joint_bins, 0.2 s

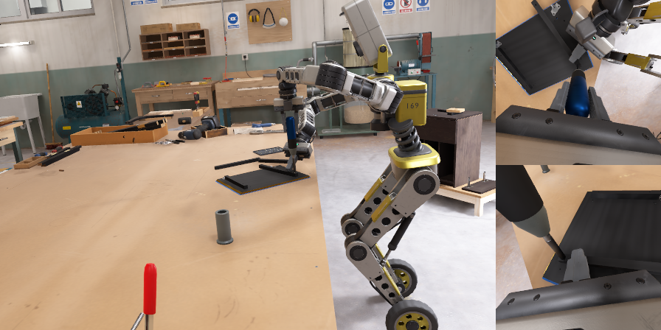R joints 73 18 -101 105 -150 34 51, 418 140 37, 36 74 -57, 90 -44 0, 0. L joints 117 44 -103 108 -68 91 -30, 400 169 203, -3 0 -100, -100 4 3, 34. Torso joints 310. Base. Camera 317 1846 521, 15 -95 -26, -99 -13 -8

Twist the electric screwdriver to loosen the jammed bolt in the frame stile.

128 128 128 128 128 128 128 0 135 126 120 127 133 124 206 0 128 128 128 128
